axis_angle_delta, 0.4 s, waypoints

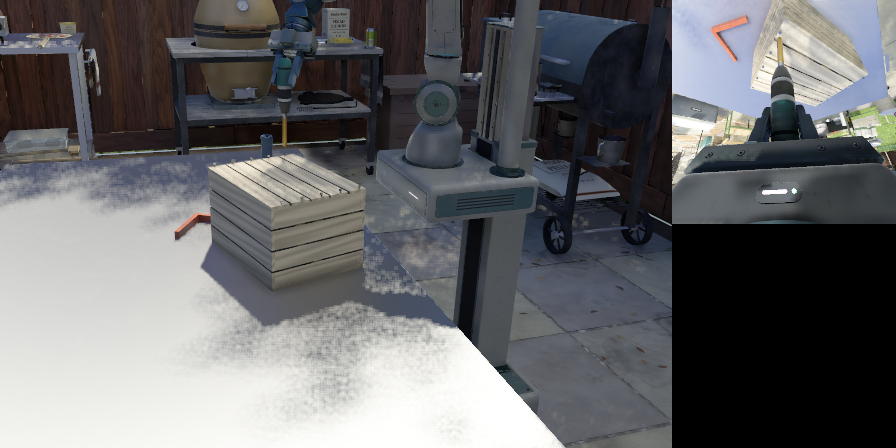R 463 -20 377, 38 45 -81, -77 64 0, 34. Base. Camera 855 1555 662, -30 -88 -37, -95 31 2

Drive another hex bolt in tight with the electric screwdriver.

position: 3.4 1.3 -0.2; rotation: -0.94 0.33 0.08 0.7; gripper: 0.0
base: 0.0 0.0 0.0
